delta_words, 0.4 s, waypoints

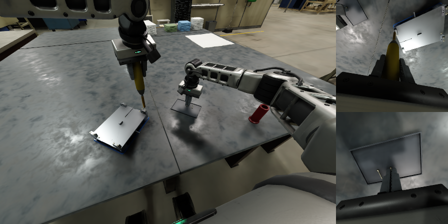R 111 446 483, 0 100 0, -89 0 46, 2. L -109 215 388, -15 95 27, -88 0 -48, 34. Base. Head -18 47. Camera 461, 0 73 68, 100 0 0

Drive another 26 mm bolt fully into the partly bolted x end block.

R left 7 up 16 near 9 tipnear 3 cw 2 tipleft 1 close 2 L down 7 close 34 B500500500 E500500
